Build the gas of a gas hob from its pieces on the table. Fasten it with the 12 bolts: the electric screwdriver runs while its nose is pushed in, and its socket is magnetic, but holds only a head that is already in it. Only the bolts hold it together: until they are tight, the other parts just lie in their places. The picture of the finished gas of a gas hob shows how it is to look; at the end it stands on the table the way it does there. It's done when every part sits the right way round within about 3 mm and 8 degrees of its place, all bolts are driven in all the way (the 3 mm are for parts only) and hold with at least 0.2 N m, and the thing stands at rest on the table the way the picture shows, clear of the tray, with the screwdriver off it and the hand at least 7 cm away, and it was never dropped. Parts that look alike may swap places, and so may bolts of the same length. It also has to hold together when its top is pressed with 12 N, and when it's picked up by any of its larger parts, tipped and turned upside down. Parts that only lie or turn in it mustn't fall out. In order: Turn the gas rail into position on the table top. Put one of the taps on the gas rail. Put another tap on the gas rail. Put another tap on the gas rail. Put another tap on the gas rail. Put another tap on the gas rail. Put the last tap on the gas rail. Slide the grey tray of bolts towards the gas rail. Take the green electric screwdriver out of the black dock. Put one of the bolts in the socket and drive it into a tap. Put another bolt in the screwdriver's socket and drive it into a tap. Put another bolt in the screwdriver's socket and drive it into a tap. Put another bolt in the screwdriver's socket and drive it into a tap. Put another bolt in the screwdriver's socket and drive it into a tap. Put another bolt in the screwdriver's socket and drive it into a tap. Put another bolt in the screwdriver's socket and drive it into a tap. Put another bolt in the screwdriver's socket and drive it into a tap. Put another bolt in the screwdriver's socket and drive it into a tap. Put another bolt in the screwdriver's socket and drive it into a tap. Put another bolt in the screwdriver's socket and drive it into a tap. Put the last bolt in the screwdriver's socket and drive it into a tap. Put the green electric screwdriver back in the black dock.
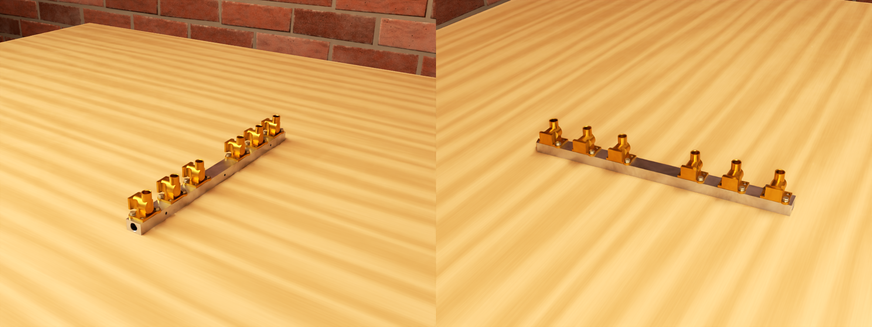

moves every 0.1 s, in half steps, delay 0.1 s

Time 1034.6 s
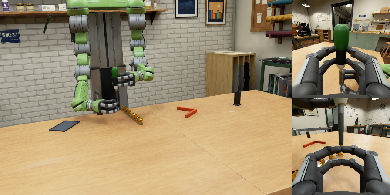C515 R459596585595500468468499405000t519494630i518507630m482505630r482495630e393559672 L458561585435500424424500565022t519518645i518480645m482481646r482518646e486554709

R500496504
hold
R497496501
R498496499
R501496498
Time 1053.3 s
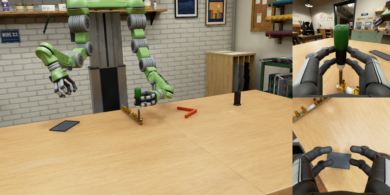C515 R398574575542591493485500401040t518472630i518528631m482528631r482472631e386537652 L487587576436498423423501564022t519518645i518480645m482481646r482518646e500553687

L499508504
L499508504
hold
L500508504
hold
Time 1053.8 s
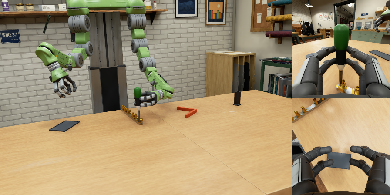C515 R398574575542591493485500401040t518472630i518528631m482528631r482472631e386537652 L487588575436499423423501564022t519518645i518480645m482481646r482519646e500553686

hold
hold
hold
hold
hold
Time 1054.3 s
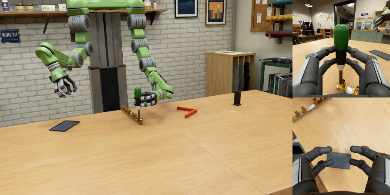C515 R398574575542591493485500401040t518472630i518528631m482528631r482472631e386537652 L487588575436499423423501564022t519518645i518480645m482481646r482519646e500553686

hold
hold
hold
hold
hold
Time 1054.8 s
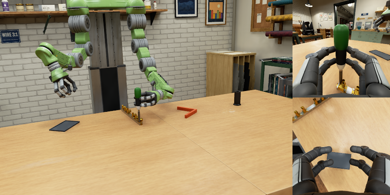C515 R398574575542591493485500401040t518472630i518528631m482528631r482472631e386537652 L487588575436499423423501564022t519518645i518480645m482481646r482519646e500553686

L500506504i500543474m500545471r500454469
Lt499468482i500540476m500543473r500453467
Li500541475
hold
Lt500469483
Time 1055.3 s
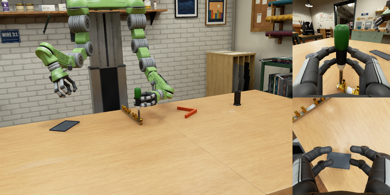C515 R398574575542591493485500401040t518472630i518528631m482528631r482472631e386537652 L487588575436499423423501564022t518519646i518481644m482481645r482519646e500553686

Li500542474m500544471
hold
hold
Lm500544472
hold
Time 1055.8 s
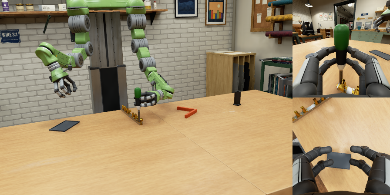C515 R398574575542591493485500401040t518472630i518528631m482528631r482472631e386537652 L487588575436499423423501564022t519519646i518481645m482481645r482519646e500553686

hold
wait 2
L500504504
L500498504
L500494500504500501500
L502496494509500504500
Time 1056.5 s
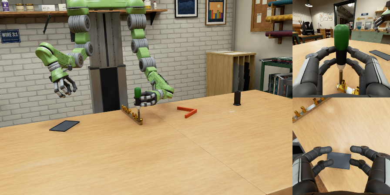C515 R398574575542591493485500401040t518472630i518528631m482528631r482472631e386537652 L487587575436499423423501564022t519519646i518481645m482481645r482519646e500553687

L508496486517500507500
L512498479523500511500
L514500475529500514500
L512502475531500514500
L511504477528498511500
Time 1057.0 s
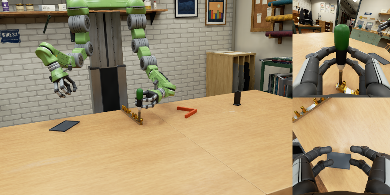C515 R398574575542591493485500401040t518472630i518528631m482528631r482472631e386537652 L490588570435508424424482563022t519519646i518481645m482481645r482519646e502550682

L509504482520498508500
L506498490515500506500
L503486497i500542475
L502466501
L503444503496500499500m500545471
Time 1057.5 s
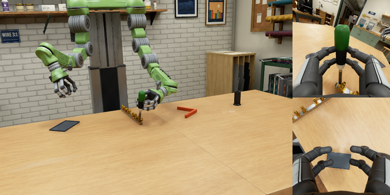C515 R398575574542591493485500401040t518472630i518528631m482528631r482472631e386537652 L491588567435515426426469559022t518519646i518481645m482481646r482519646e504546678

L500432511489500496500
L493438523480500492500i500543473
L489442528472500489500
L486448529470500488500
L485454526472500489500
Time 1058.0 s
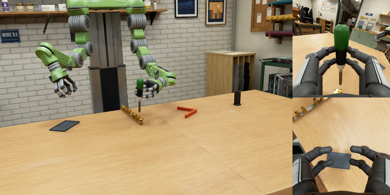C515 R398574575542591493485500401040t518472630i518528631m482528631r482472631e386537652 L490572571436508424424483562022t518518645i518481645m482481646r482519645e500548686

L487462523476502491500
L492468516481502493500
L495476513487500495500
L498484510491500496500
L499492508
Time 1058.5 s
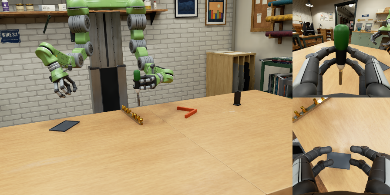C515 R398574574542591493485500401040t518472630i518528631m482528631r482472631e386537652 L487564575436500423423500564022t518518645i518481645m482481646r482519645e497551693

hold
hold
hold
hold
hold
hold
hold
Li500543474
hold
hold
hold
hold
hold
hold
hold
hold
hold
hold
hold
Lt500469483
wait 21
B500508500
B500522500
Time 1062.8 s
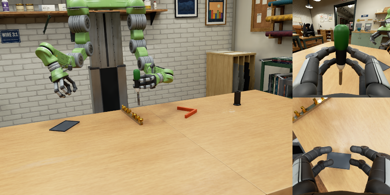C515 R398575574542591493485500401040t518472630i518528631m482528631r482472631e386537652 L487564575436499423423501564022t518518645i518481645m482481646r482519645e497551693

B500538500
B500547500
B500549500
B500542500
B500529500
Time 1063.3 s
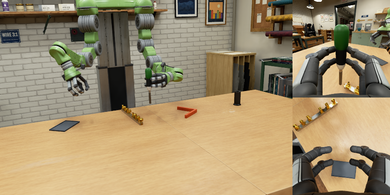C515 R417574582541591493485500401040t518472630i518528631m482528631r482472631e404537659 L506564582436499423423501564022t518518645i518481645m482481646r482519645e514551700

hold
Lm499545472
hold
hold
hold
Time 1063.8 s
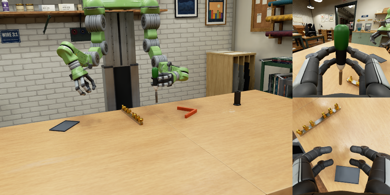C515 R421575583542590494485500401040t518472630i518528631m482528631r482472631e410537662 L510564584436500423423501564022t518518645i518481645m482481646r482518645e521551703

hold
Li499543474
Li499543474
Li499543474
Li499543474
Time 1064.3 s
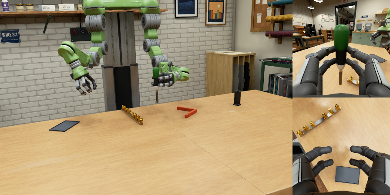C515 R423574584542591493485500401040t518472630i518528631m482528631r482472631e410537662 L512564585436499423423501564022t518518645i518481645m482481646r482518645e521551703

Li499543474
Li499543474r499455469
Li499543474r499455469
Li499543474r499455469
Li499543474r499455469
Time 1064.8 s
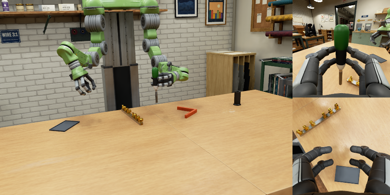C515 R422574584542591493485500401040t518472630i518528631m482528631r482472631e410537662 L511564584436499423423501564022t518518645i518481645m482481646r482518645e521551703

Li499543474r499455469
L502498505i499543474r499455469
L513498511500496500500i499543474r499455469
L526498521500494500500i499543474r499455469
L543496532500490500500i499543474r499455469
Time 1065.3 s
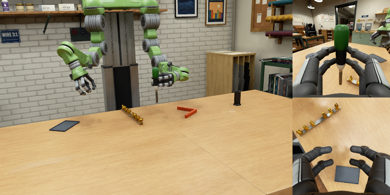C515 R422575584542591493485500401040t518472630i518528631m482528631r482472631e410537662 L512564585437500423423501563022t518518645i518481645m482481646r482518645e521551704

L554494543500486500500i499543474r499455469
L561494547499484502500i499543474r499455469
L565496547497482501500i499543474r499455469
L570500547498482499500i499543474m499545472r499455469
L570500547500482500500i499543474m499545472r499455469
